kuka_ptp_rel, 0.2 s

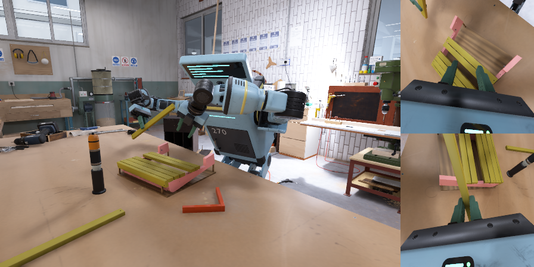R joints 128 87 -76 122 -61 65 -63, 456 -301 929, 30 62 -73, 93 -1 38, 12. L joints 140 32 -90 89 -47 72 -106, 521 34 960, -19 -60 -78, -38 77 -51, 44. Torso joints 262. Base. Camera 1213 629 1153, -78 -58 -22, -60 80 0

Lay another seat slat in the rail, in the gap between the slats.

R: PTP_REL {A1 -0.25, A2 -5.37, A3 0.87, A4 -1.63, A5 1.48, A6 -1.38, A7 -4.95}
R: GRIP(0.3)
L: PTP_REL {A1 1.16, A2 -7.00, A3 0.84, A4 -6.92, A5 3.12, A6 3.05, A7 -7.37}
SET_torso({t1 -8.2})
